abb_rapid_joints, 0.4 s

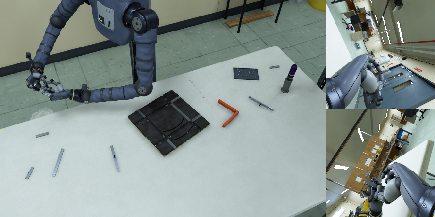R joints 17 39 -45 77 -1 48 143, 507 -119 171, -11 94 31, 99 12 0, 12, tips 17 28 106, 17 66 108, 7 44 74, -10 40 66, -21 39 59. L joints 17 16 -56 82 39 33 88, 507 -71 199, 15 -88 44, -98 -18 -2, 2, tips 18 -35 106, 18 -59 107, 6 -45 63, -10 -43 56, -22 -42 51. Torso joints 736. Base. Camera 954 1142 1369, -48 -43 -77, -67 74 0
T_ROB_R: MoveAbsJ [17.5,38.6,-45.3,77.0,-1.2,48.4,143.2], vmax, fine, tool0;
T_ROB_R: g_MoveTo 11.7;
T_ROB_R: Set_thumb [17.2,28.0,106.1];
T_ROB_R: Set_index [17.5,65.9,107.7];
T_ROB_R: Set_middle [6.6,43.7,74.0];
T_ROB_R: Set_ring [-10.3,39.7,66.1];
T_ROB_R: Set_little [-21.0,39.2,59.3];
T_ROB_L: MoveAbsJ [16.8,16.0,-55.5,82.1,39.3,33.3,88.5], vmax, fine, tool0;
T_ROB_L: g_MoveTo 1.8;
T_ROB_L: Set_thumb [17.6,-35.1,106.5];
T_ROB_L: Set_index [18.3,-58.9,107.2];
T_ROB_L: Set_middle [6.4,-44.9,62.5];
T_ROB_L: Set_ring [-10.4,-42.6,56.0];
T_ROB_L: Set_little [-21.8,-41.9,51.2];
Set_torso [736.2];
Set_base [0.0,0.0,0.0];

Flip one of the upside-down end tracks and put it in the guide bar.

T_ROB_R: MoveAbsJ [19.1,37.3,-46.7,75.9,-2.0,48.4,143.8], vmax, fine, tool0;
T_ROB_R: g_MoveTo 12.1;
T_ROB_R: Set_thumb [17.1,27.9,106.1];
T_ROB_R: Set_index [17.4,65.4,107.4];
T_ROB_R: Set_middle [6.6,43.7,74.2];
T_ROB_R: Set_little [-20.7,39.1,59.3];
T_ROB_L: MoveAbsJ [15.7,17.1,-54.4,83.3,39.7,33.2,87.8], vmax, fine, tool0;
T_ROB_L: g_MoveTo 0.0;
T_ROB_L: Set_thumb [17.9,-40.8,104.1];
T_ROB_L: Set_index [19.6,-53.0,104.5];
T_ROB_L: Set_middle [6.4,-44.6,63.1];
T_ROB_L: Set_ring [-10.6,-42.4,55.9];
T_ROB_L: Set_little [-21.4,-41.9,51.2];
Set_base [0.0,0.0,14.0];
